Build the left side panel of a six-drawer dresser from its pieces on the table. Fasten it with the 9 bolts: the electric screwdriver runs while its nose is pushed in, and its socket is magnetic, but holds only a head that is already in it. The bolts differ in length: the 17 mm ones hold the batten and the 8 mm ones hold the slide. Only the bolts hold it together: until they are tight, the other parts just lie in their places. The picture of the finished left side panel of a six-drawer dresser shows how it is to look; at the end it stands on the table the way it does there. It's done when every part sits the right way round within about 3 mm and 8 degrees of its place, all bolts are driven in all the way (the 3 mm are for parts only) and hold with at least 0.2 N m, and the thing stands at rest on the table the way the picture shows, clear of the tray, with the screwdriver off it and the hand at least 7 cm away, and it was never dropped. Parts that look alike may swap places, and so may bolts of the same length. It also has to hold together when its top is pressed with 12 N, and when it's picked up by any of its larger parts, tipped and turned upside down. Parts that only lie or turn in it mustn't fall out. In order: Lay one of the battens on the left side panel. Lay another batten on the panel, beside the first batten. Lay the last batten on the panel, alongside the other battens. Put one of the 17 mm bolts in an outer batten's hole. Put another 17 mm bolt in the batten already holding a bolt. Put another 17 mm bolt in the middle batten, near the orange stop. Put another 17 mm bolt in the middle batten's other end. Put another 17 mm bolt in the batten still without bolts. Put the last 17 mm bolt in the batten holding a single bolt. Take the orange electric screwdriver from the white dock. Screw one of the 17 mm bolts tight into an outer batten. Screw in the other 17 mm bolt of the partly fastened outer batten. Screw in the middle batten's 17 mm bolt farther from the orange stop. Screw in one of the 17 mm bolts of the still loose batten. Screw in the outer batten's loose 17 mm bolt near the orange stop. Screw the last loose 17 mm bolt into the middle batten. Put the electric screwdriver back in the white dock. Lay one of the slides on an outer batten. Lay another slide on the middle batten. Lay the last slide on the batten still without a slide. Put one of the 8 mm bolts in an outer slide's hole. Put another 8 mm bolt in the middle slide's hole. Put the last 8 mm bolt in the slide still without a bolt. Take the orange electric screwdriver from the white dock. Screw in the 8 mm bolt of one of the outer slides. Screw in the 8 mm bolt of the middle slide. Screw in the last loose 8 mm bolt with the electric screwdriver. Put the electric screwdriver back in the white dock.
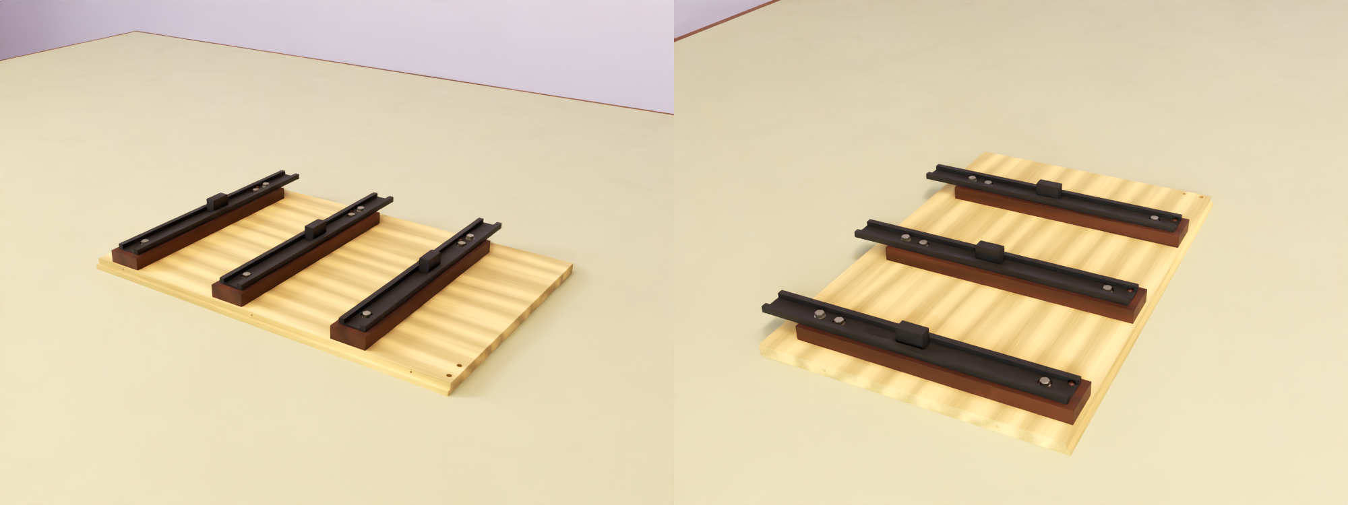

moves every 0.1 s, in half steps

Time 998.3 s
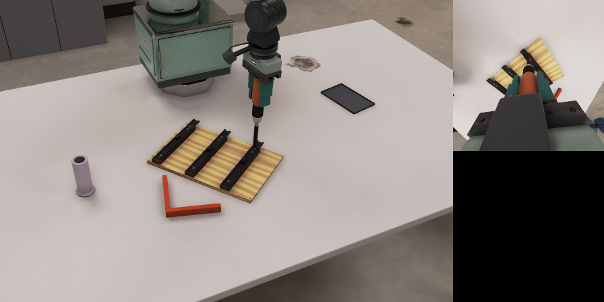C539 R526679520500600500555500417035e488558556

hold
hold
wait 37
R500500500
hold
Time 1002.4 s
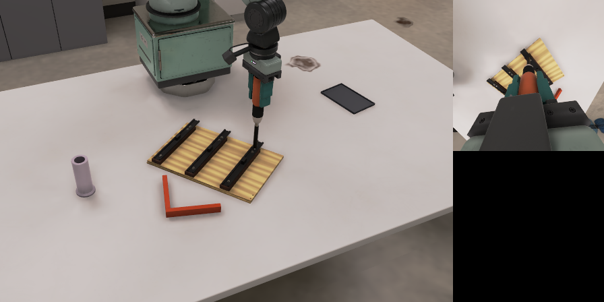C539 R526679520501600500555500417035e488558556

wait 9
R500500500
R500506500
R500508500
R498510501
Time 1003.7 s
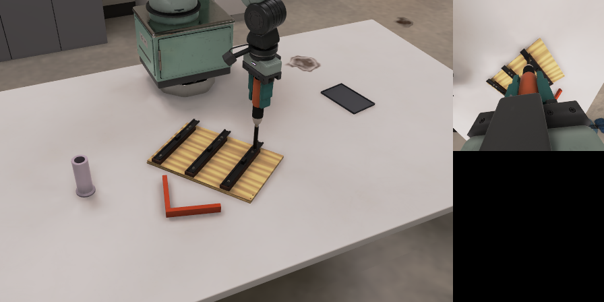C539 R526680520500600500555500417035e488558555

hold
hold
R500506500
hold
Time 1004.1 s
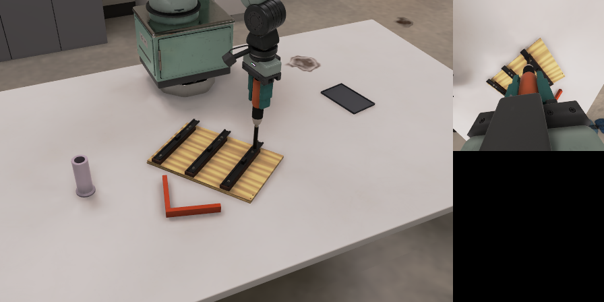C539 R526680520500600500555500417035e488558555

R499508503
R498508501
hold
R499506498
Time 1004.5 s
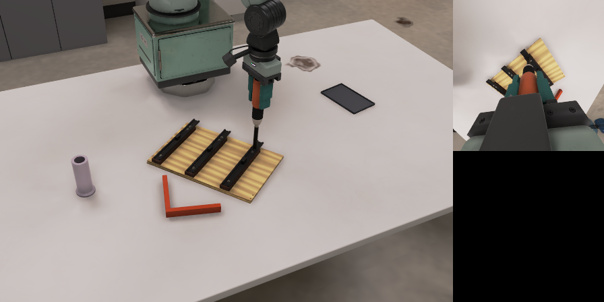C539 R526680520500600500555500417035e488559555

R499508498
hold
R500508500
hold
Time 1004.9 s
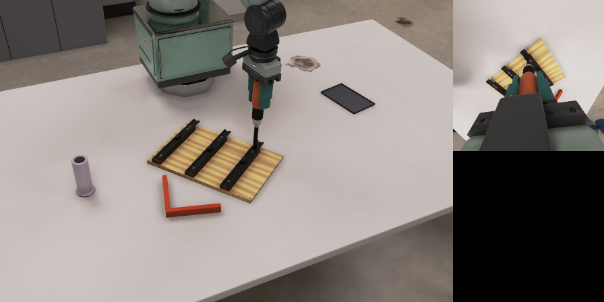C539 R526681520500600501555500417035e488559555

R501508502
hold
hold
hold
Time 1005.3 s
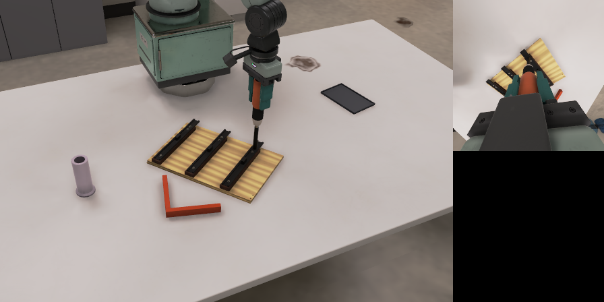C539 R526681520500600500555500417035e489559555

R498508501
hold
hold
R500508500
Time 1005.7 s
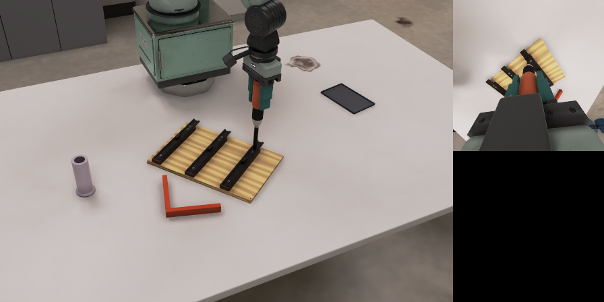C539 R526681520500600500555500417035e489559555

hold
hold
R498508501
hold
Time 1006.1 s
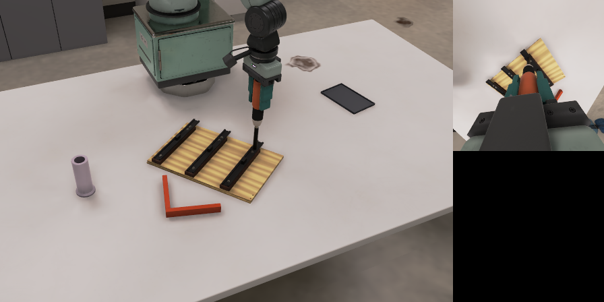C539 R526681520500600500555500417035e489559555

hold
R500510500
hold
R498508501
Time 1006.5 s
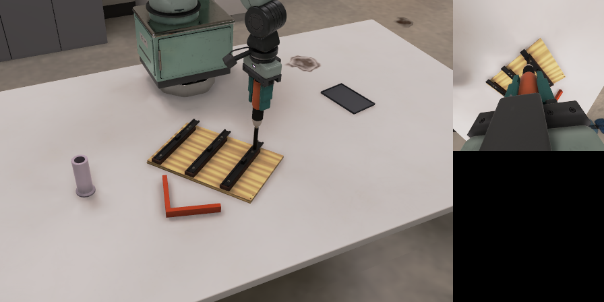C539 R526681520500600500555500417035e489559555

R498508501
hold
hold
R500510500
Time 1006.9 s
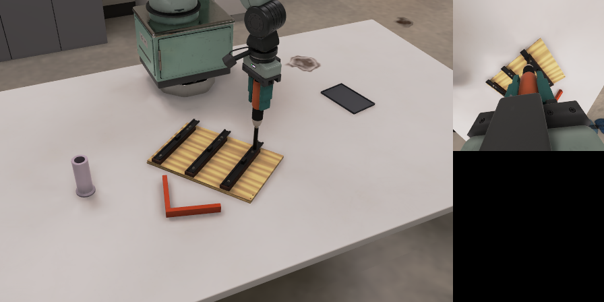C539 R526681520500600500555500417035e489559555

hold
hold
R498508501
hold
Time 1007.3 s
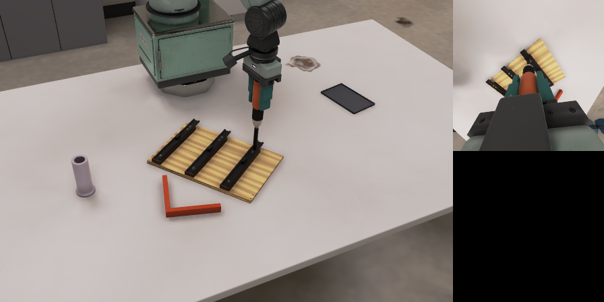C539 R526681520500600500555500417035e489559555

hold
hold
hold
Re487508484
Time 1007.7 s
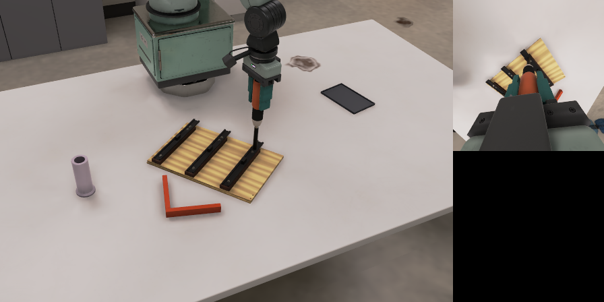C539 R526681520500600500555500417035e489559555

hold
hold
hold
R500506500
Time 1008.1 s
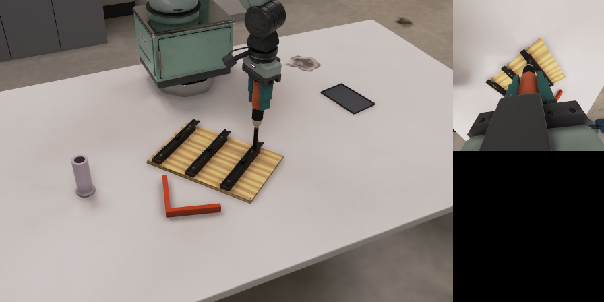C539 R526681520500600500555500417035e487560553

R499502498
R495500491505500497500
R490500483512502493500
R486504476517502490500
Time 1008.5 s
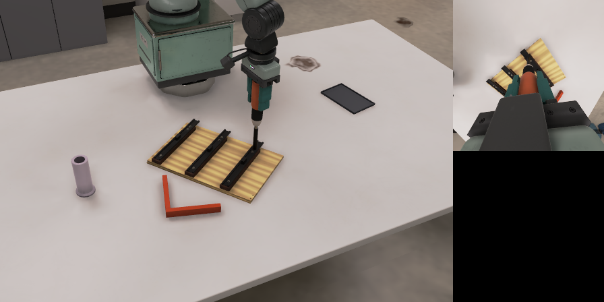C539 R525680518503600505555503417035e483561550

R484506472521502488500
R483508473520502487500
R482510471520500487500
R484512472521500488500
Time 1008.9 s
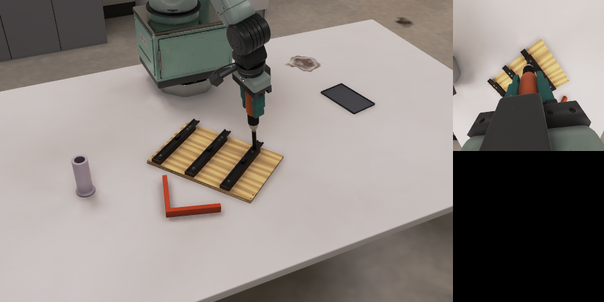C539 R522681513511597520555511417035e472569541

R484512472519500489500
R486512476517498490500
R488510482513498490500
R491502489
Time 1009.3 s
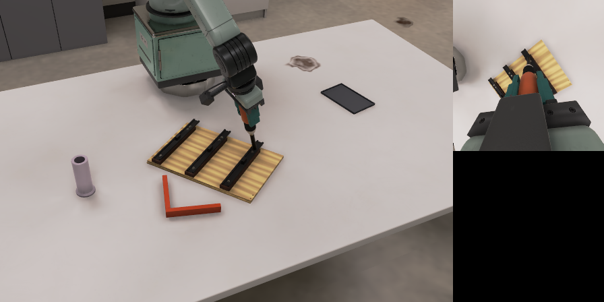C539 R519683507519591536557519420035e466578534

R496494493502500499500
R497490495
R498490497
hold
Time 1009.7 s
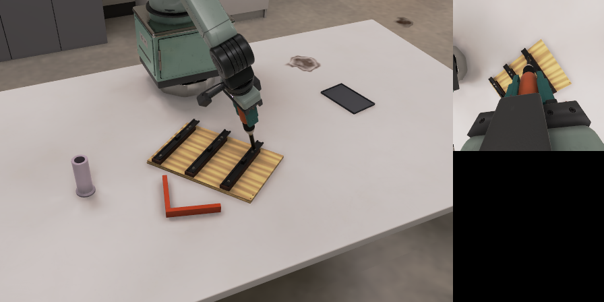C539 R519682506519591536557519420035e465578534

R500496500
hold
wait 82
R497494499500502500500
R492490498500504500500
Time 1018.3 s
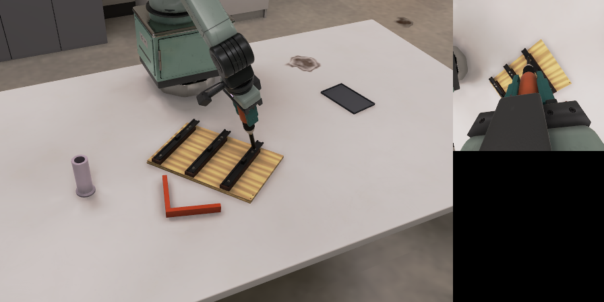C539 R518681506520591536557519420035e465578534

R480482497498508501500
R464476497497514502500
R447468495497522502500
R437462494496528505500
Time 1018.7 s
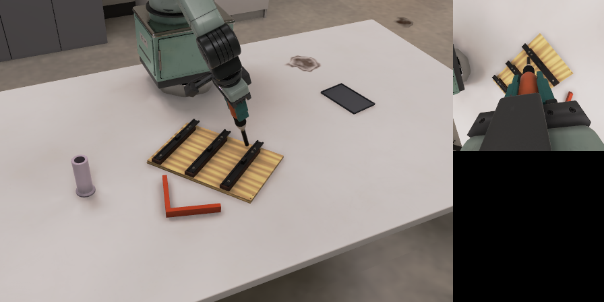C539 R511677505522592532548518414035e460572538

R426460491494532506500
R418460488495536507500
R416466489495538507500
R416468489495538507500
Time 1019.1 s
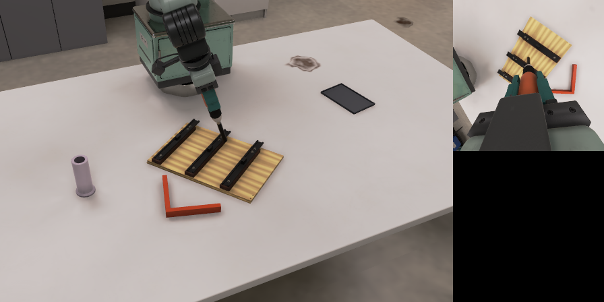C539 R495669503525594522523516404035e452562548

R418472488495536507500
R418472488495536507500
R420472487496538509500
R424476487498538508500
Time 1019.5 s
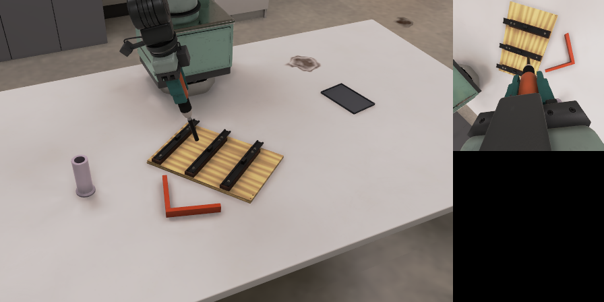C539 R477663500524596511495513401035e448556556

R427478483498536508500
R427478483498536508500
R429478482499538510500
R433480482499536510500
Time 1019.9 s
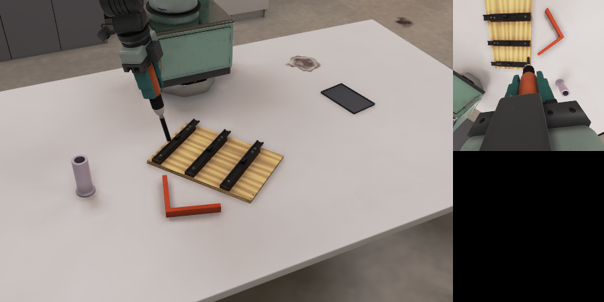C539 R462659497520598504468510406035e446553561

R429480480499536510500
R428482478499538510500
R430486477500538509500
R433488473500536509500
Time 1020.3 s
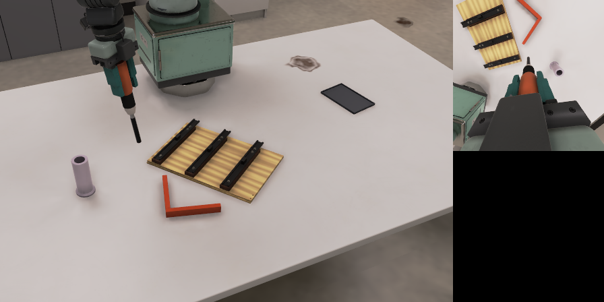C539 R446655492513599498442506419035e446553561

R430490473503536510500
R429492471503536510500
R431496470502536508500
R432498469502536508500
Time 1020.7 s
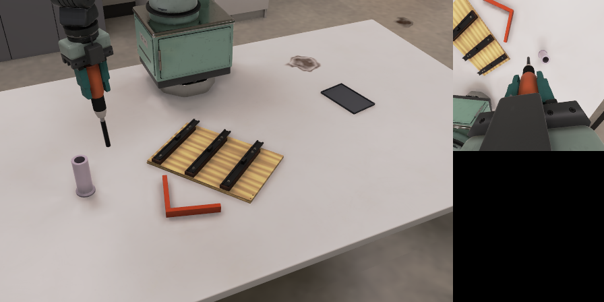C539 R431654486506600498422503437035e444556557

R439504472502532508500
R451510477504526507500
R463522484503518505500
R475532489502512503500
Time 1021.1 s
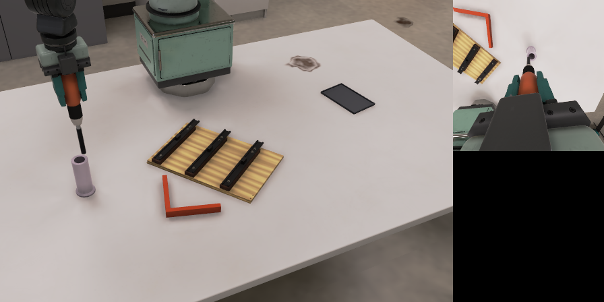C539 R420656481501600500411501454035e442562551

R486542492501508502500
R494550497
R498556501
R501558502
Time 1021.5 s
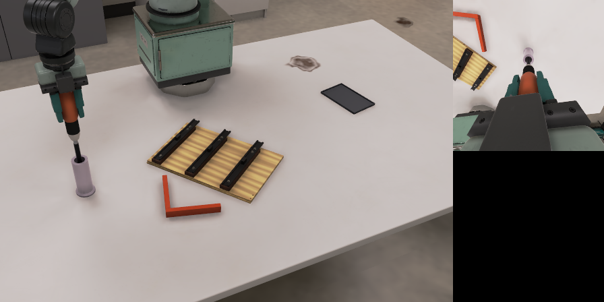C539 R419665480500600500410500457035e440567547

R500554500
R500546500
R500536500
R500528500
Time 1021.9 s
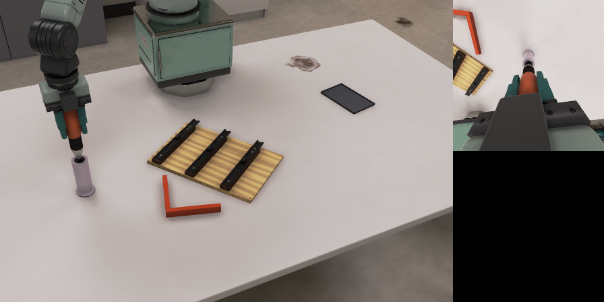C539 R419678480500600500410500457035e439572543

R500518500
R500516500
R500514500
R500510500
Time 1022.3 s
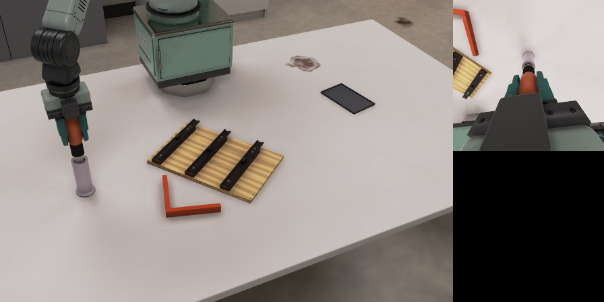C539 R419682480500600500410500457035e439574542

R501506502
R501504502
R500504500
hold
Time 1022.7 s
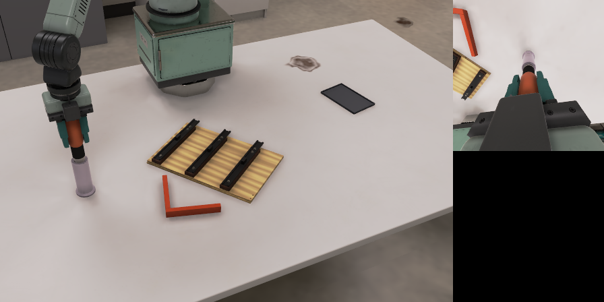C539 R419683480500600500410500457035e438575541

R500502500
hold
hold
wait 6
R500502500500500500529
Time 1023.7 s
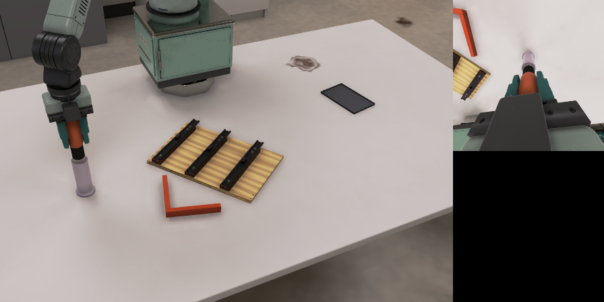C539 R419684480500600500410500457035e438575541

hold
hold
hold
hold
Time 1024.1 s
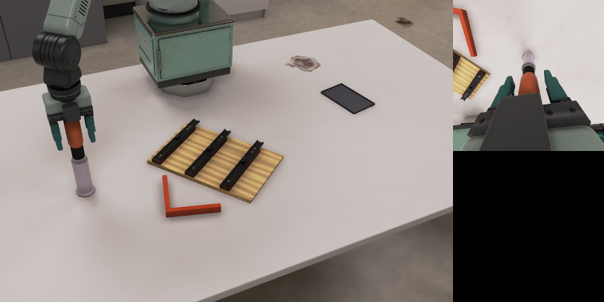C539 R419684480500600500410500457064e438575541

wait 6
R500494500
R500484500
R502470499
R502458499
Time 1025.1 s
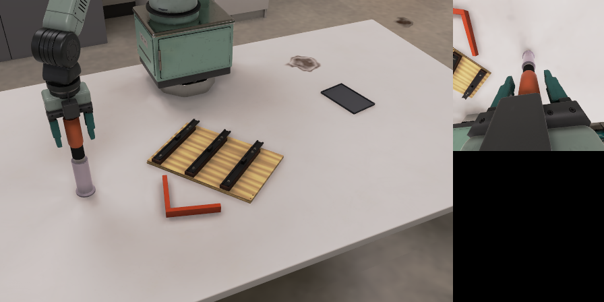C539 R419681480500600500410500457064e439573542

R500444500
R499438498
R499432498
R500436500
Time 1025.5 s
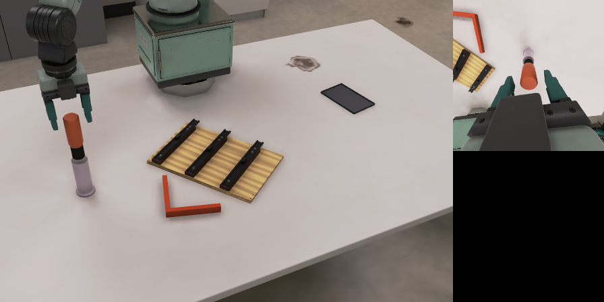C539 R419668480500600500410500457064e440567546

R500442500
R501448502
R501464502
R500478500
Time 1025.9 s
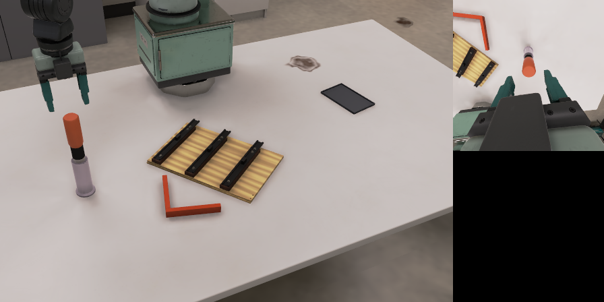C539 R419658480500600500410500457064e442563550

R500490500
hold
hold
hold
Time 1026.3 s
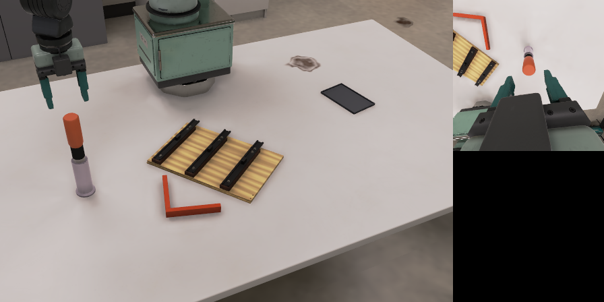C539 R419656480500600500410500457064e442563550

hold
hold
hold
hold
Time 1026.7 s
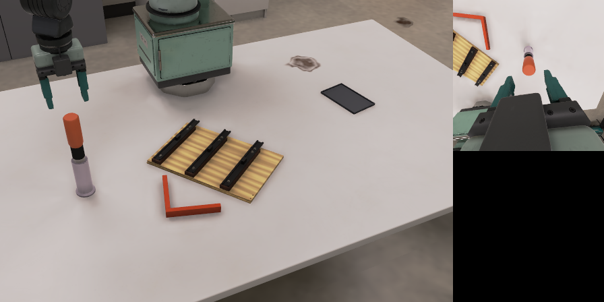C539 R419656480500600500410500457064e442563550

hold
hold
hold
hold
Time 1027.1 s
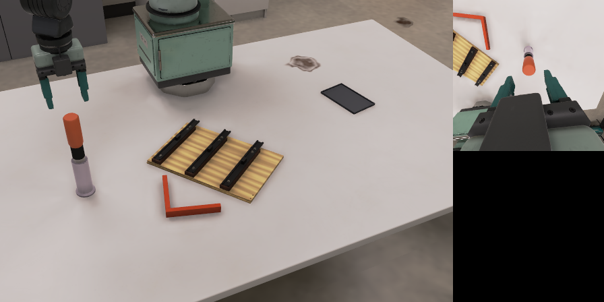C539 R419656480500600500410500457064e442563550

done
